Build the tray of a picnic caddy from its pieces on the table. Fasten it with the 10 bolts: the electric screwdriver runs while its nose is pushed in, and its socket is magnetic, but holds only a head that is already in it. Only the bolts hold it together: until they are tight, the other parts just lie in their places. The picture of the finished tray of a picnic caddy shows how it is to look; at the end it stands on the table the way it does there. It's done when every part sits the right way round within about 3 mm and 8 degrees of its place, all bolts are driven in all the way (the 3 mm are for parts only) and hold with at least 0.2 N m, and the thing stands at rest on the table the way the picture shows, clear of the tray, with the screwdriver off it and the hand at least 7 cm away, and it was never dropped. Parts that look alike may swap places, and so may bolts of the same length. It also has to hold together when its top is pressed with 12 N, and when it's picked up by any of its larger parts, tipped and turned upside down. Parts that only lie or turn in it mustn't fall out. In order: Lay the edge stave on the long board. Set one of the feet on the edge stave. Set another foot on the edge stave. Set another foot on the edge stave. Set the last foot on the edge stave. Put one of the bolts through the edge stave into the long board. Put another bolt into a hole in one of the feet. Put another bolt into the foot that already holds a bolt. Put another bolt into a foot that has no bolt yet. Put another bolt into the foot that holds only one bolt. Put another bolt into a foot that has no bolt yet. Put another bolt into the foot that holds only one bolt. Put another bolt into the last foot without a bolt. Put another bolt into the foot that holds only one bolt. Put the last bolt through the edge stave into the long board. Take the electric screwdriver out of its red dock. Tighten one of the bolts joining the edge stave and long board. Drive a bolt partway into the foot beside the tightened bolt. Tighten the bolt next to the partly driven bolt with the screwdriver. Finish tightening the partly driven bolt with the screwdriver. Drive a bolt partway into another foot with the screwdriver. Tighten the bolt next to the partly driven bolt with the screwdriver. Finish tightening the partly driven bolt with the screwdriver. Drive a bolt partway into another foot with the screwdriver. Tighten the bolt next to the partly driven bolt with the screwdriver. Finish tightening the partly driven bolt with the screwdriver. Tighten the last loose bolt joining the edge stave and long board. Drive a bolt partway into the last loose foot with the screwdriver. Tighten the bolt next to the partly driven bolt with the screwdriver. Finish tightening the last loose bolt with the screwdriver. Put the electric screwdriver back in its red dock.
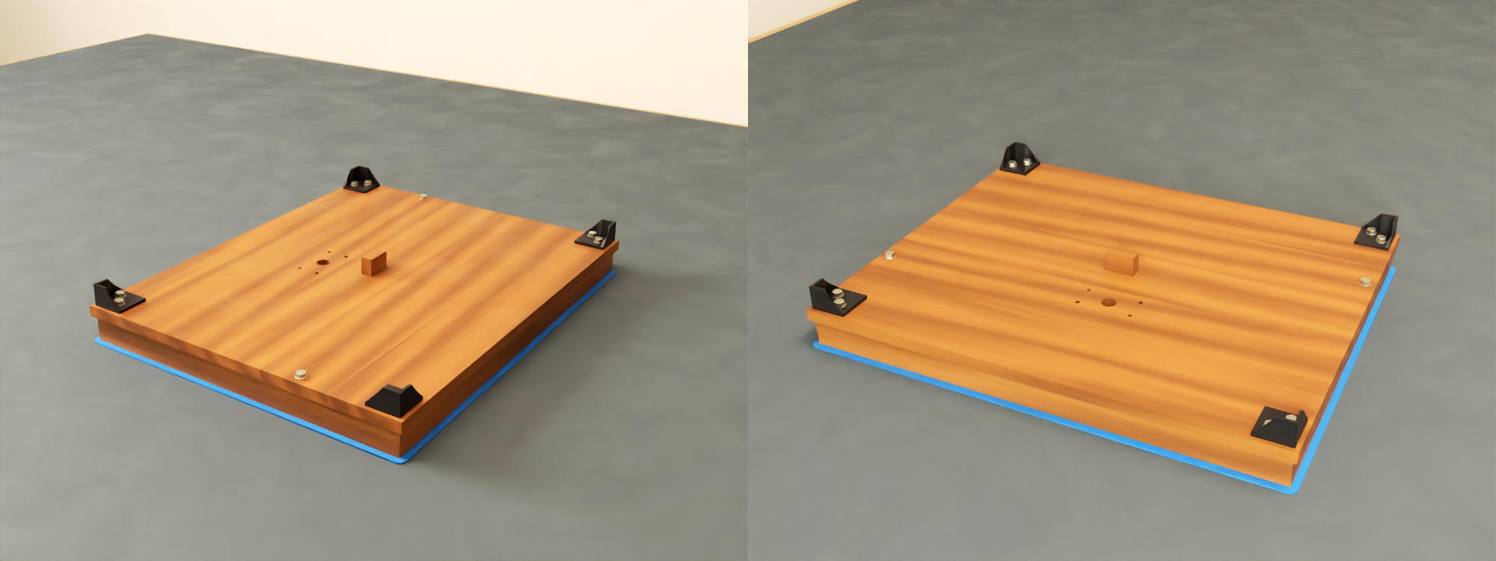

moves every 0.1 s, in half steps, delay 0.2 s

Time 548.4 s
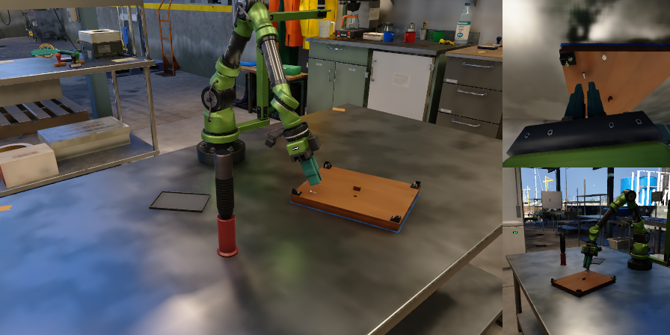C524 R544619492539591484537501593011e502511552

R496502501488502470500
R496502501488502470500
R498504500486502468500
R498506498482504463500
R495508497482504459500
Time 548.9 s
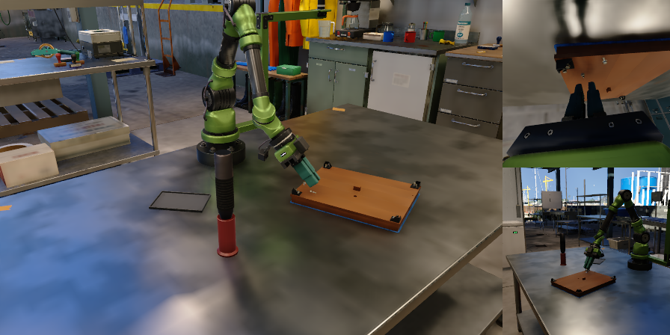C524 R543620493564572472540500592011e494511544

R495510497485504466500
R498514498490504480500
R498512498494502491500
R500508500
R500506502
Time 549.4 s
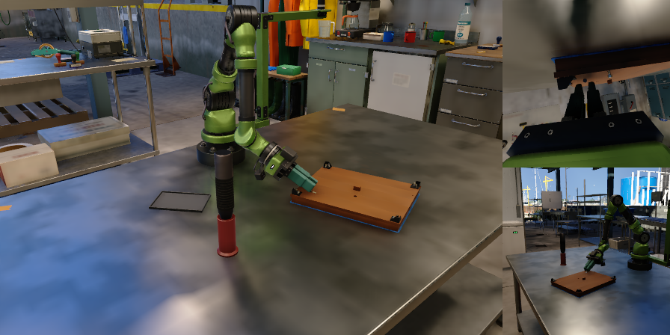C524 R542623492578550462543501590011e495519531

R500504502500500500489
R500502500
hold
hold
hold
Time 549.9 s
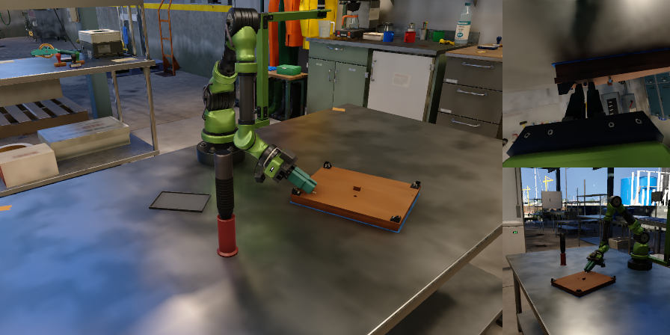C524 R542624492578550462543501590006e496520531

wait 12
R500484500500498500500
R502466500500494502500
R512464498504486509500
R522472498507476517500
R528478497508472521500
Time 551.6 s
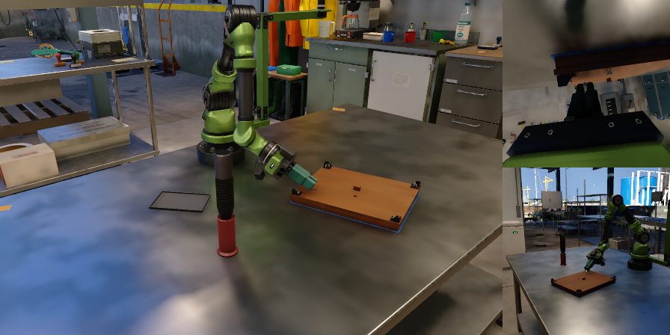C524 R542620492579550464541501591006e494517534

R532484496506470521500
R536488495504468522500
R538490497503466524500
R542492498501464526500
R547492499500462529500
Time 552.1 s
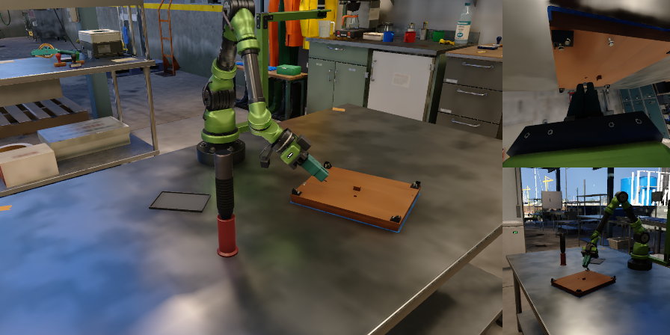C524 R550614491574566488515500599006e494513540

R551494500496460529500
R555496501494458532500
R560496503492458532500
R561496500490456531500
R563498500487456529500
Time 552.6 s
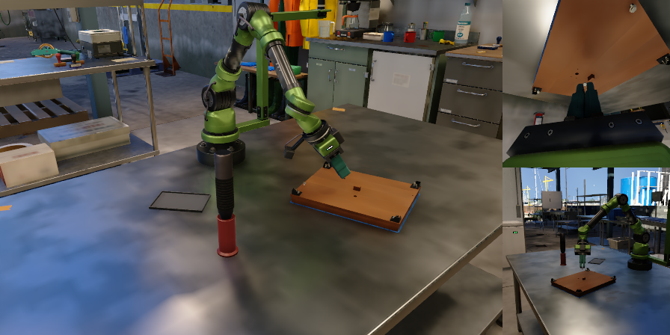C524 R565612491549586513473501596006e508519540

R564498502483456528500
R562498504481456526500
R562500504478456525500
R562502504476456523500
R560504504474456521500
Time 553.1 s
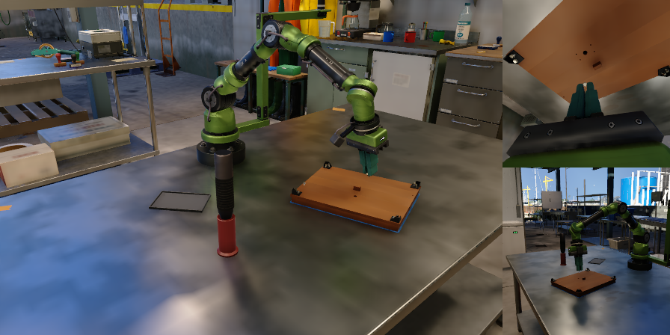C524 R581612491520597514439501579006e522530539

R560504504471454518500
R560506506471454516500
R556510507468454514500e544550536
R553514508467454510500
R546518507469456506500e531524555
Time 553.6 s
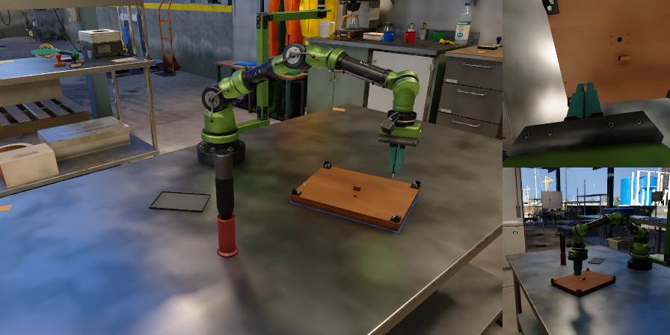C524 R597613493498600492411502545006e537546543

R535524503472462503500e528518560
R521528502480474502500
R510530500488486500500
R504522501
R500512502500498500500
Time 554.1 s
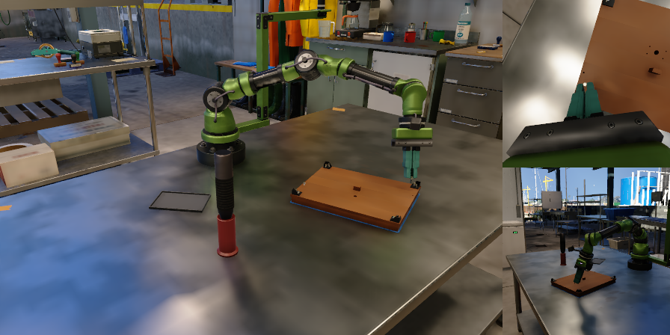C524 R608619494499593464400502508006e545553558

hold
hold
hold
hold
hold
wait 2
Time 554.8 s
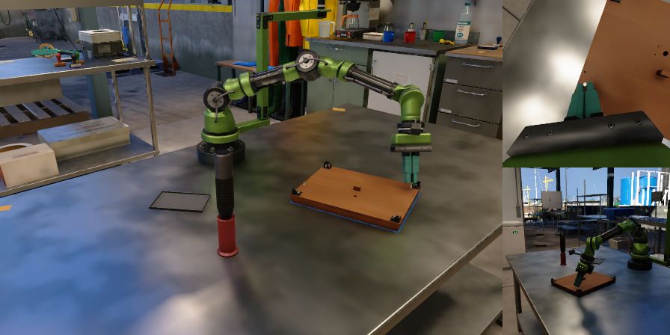C524 R608622494500593464400502506006e546553558

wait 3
R499500496
R498504482
R498508470
R499510474
R499510484
R498508492
R500506498
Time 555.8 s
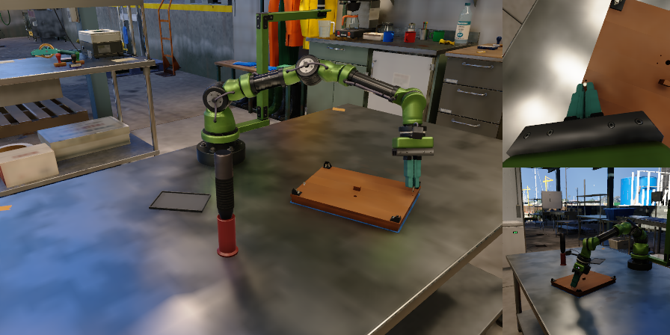C524 R608623490500593464400502506006e546556554

R500506500
R500504500
R500504500
hold
hold
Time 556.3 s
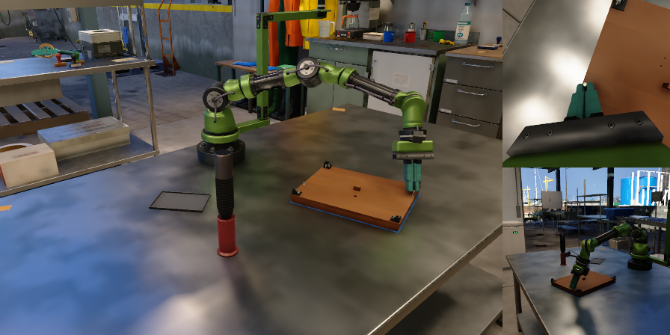C524 R608625489500593464400502506006e546557553

hold
hold
hold
hold
R500500500500500500514
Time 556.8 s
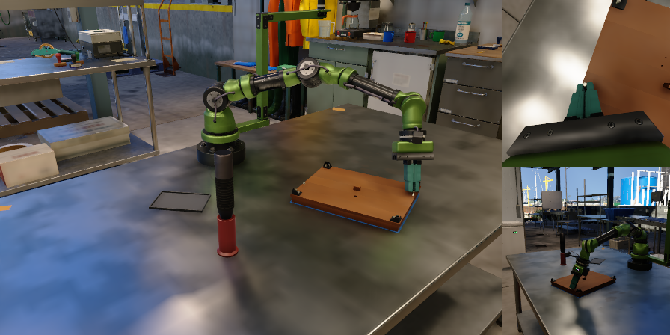C524 R608625489500593464400502506006e546557553

R500500500500500500505
hold
hold
hold
hold
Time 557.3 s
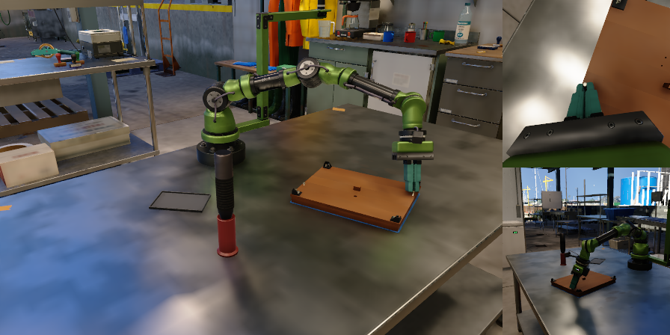C524 R608625489500593464400502506011e546557553

hold
hold
hold
hold
hold
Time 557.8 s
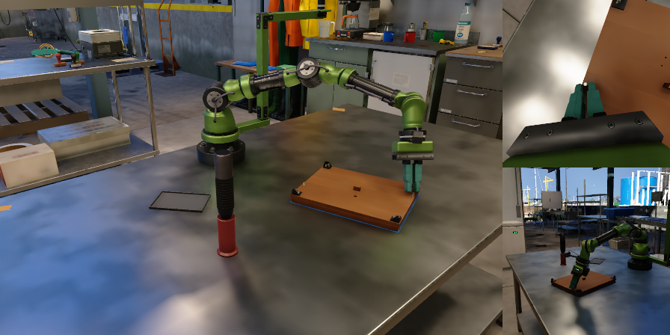C524 R608625489500593464400502506011e546557553

hold
hold
hold
hold
hold
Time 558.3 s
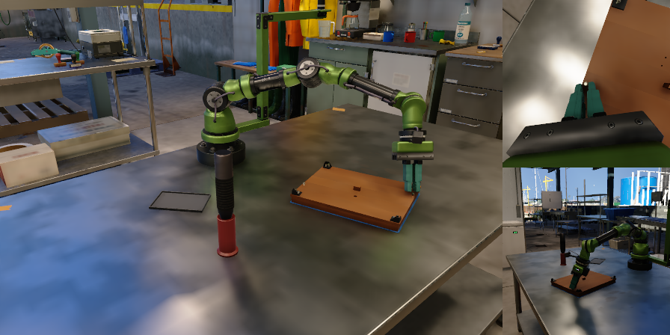C524 R608625489500593464400502506011e546557553

hold
hold
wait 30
R500488500
R500466500500496502500
R485450497502486510500
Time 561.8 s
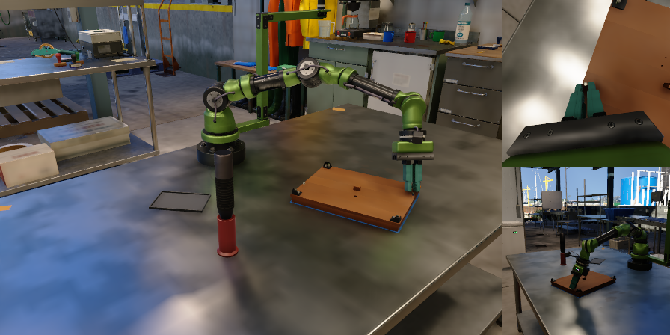C524 R608625489500593464400502506011e546557553

R461446489504474520500
R442454483505464526540e484458503
R428464477507460527540
R420470475507462527540
R417474473509464525540e480460502
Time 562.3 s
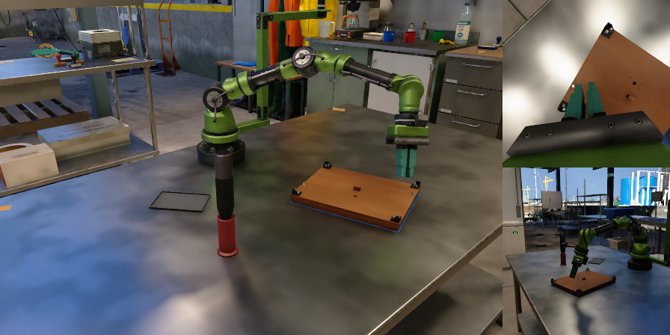C524 R596612485492594466403485480011e542547553

R417476472509462525539
R417476470509462525500e482470500
R416474468511464524500
R416476468511464526500e484480493
R414478466511462524500
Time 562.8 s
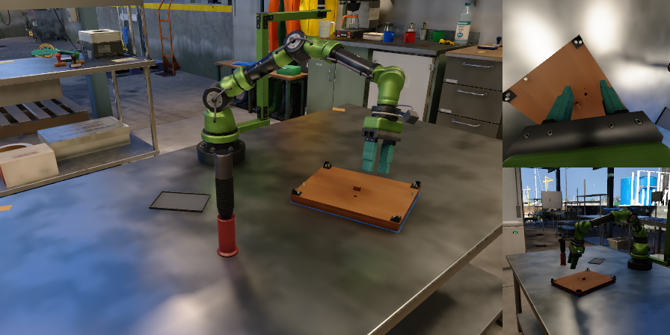C524 R575605478483594470420469449051e537538554

R418480467513462524500
R418480465515464524500e487492486
R420480467517464523500
R422480466517462523500e488496482
R422482464517462523500
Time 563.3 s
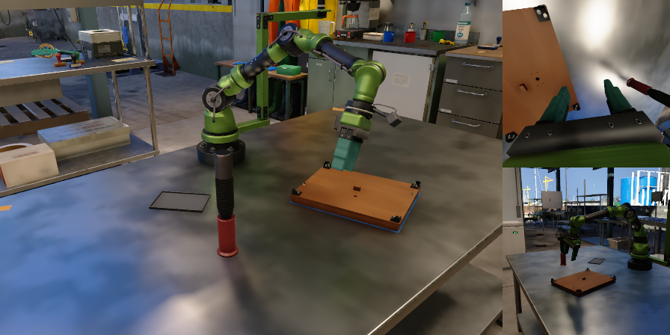C524 R552599469471592474451463421064e532533551

R423484462519462523500
R427482459519462525500e492508471
R429482459521462524500
R431486461523460522500e491514467
R433488458523460522500
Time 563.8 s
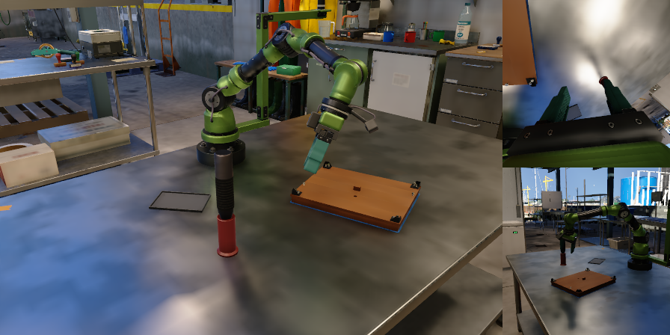C524 R529594457459588479495475403064e527533542

R435492458525462524500e490520461
R433498460522466520500
R432504465517474515500e495520473
R439508471510484510500
R449508479
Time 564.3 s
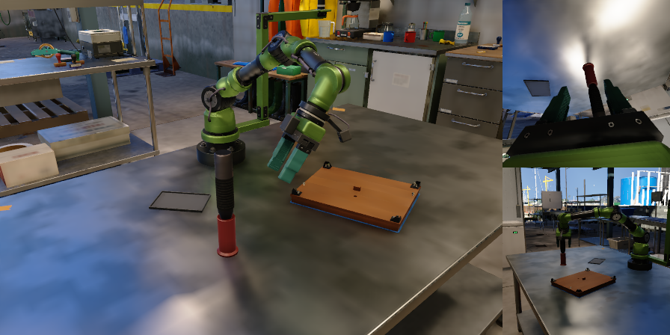C524 R512592447450584482528496404064e525537534

R465504487
R482502493500500500500
R493502497
hold
hold
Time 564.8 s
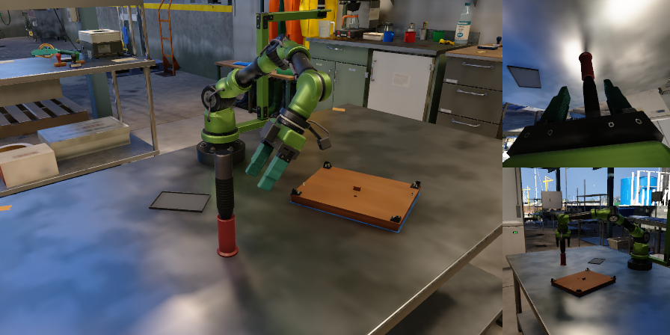C524 R502594443448583482533501406064e523539530

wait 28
R491500498
R476504491
R460506483500498498500
R449508479e493510483
R447504478
